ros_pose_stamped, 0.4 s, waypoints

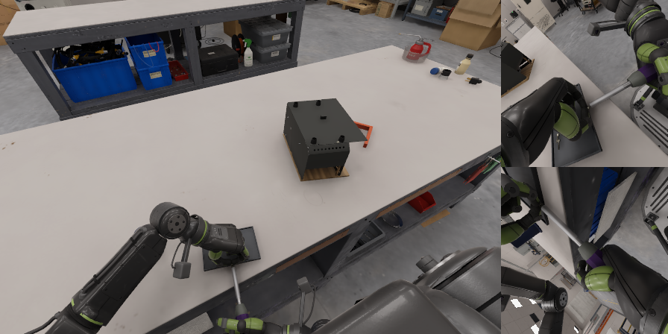R 200 -10 36, 32 86 39, 36 27 -89, 0, tips 35 64 103, 20 39 67, 5 37 67, -9 32 65, -23 34 65. L 330 -101 1, -13 -1 -99, 24 97 -4, 0, tips 18 -39 105, 20 -52 107, 6 -45 62, -10 -43 56, -22 -42 51. Base. Head -26 46. Camera 93 -37 607, 62 -31 -72, -44 -90 0
right_pose: {position: {x: 0.2000, y: -0.0098, z: 0.0361}, orientation: {x: -0.552, y: 0.030, z: -0.246, w: 0.796}}
right_gripper: {position: 0.0000}
right_thumb: {thumb_x: 0.0345, thumb_y: 0.0639, thumb_z: 0.1031}
right_index: {index_x: 0.0202, index_y: 0.0388, index_z: 0.0667}
right_middle: {middle_x: 0.0053, middle_y: 0.0371, middle_z: 0.0674}
right_ring: {ring_x: -0.0094, ring_y: 0.0320, ring_z: 0.0645}
right_little: {little_x: -0.0229, little_y: 0.0337, little_z: 0.0645}
left_pose: {position: {x: 0.3297, y: -0.1010, z: 0.0013}, orientation: {x: -0.120, y: -0.991, z: 0.012, w: 0.063}}
left_gripper: {position: 0.0000}
left_thumb: {thumb_x: 0.0184, thumb_y: -0.0393, thumb_z: 0.1054}
left_index: {index_x: 0.0197, index_y: -0.0520, index_z: 0.1071}
left_middle: {middle_x: 0.0062, middle_y: -0.0452, middle_z: 0.0624}
left_ring: {ring_x: -0.0098, ring_y: -0.0433, ring_z: 0.0564}
left_little: {little_x: -0.0216, little_y: -0.0416, little_z: 0.0512}
base: {forward: 0.0000, left: 0.0000, turn_left: 0.000}
head: {pan: -0.458, tilt: 0.802}

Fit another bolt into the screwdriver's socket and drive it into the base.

right_pose: {position: {x: 0.2041, y: -0.0112, z: 0.0357}, orientation: {x: -0.554, y: 0.030, z: -0.246, w: 0.795}}
right_thumb: {thumb_x: 0.0342, thumb_y: 0.0650, thumb_z: 0.1023}
right_index: {index_x: 0.0209, index_y: 0.0459, index_z: 0.0577}
right_middle: {middle_x: 0.0047, middle_y: 0.0451, middle_z: 0.0574}
right_ring: {ring_x: -0.0111, ring_y: 0.0419, ring_z: 0.0514}
right_little: {little_x: -0.0218, little_y: 0.0387, little_z: 0.0450}
left_pose: {position: {x: 0.3291, y: -0.1001, z: -0.0014}, orientation: {x: -0.120, y: -0.991, z: 0.010, w: 0.064}}
left_thumb: {thumb_x: 0.0184, thumb_y: -0.0444, thumb_z: 0.1025}
left_index: {index_x: 0.0203, index_y: -0.0473, index_z: 0.1050}
left_middle: {middle_x: 0.0062, middle_y: -0.0452, middle_z: 0.0623}
left_ring: {ring_x: -0.0099, ring_y: -0.0435, ring_z: 0.0562}
left_little: {little_x: -0.0213, little_y: -0.0416, little_z: 0.0511}
head: {pan: -0.456, tilt: 0.802}
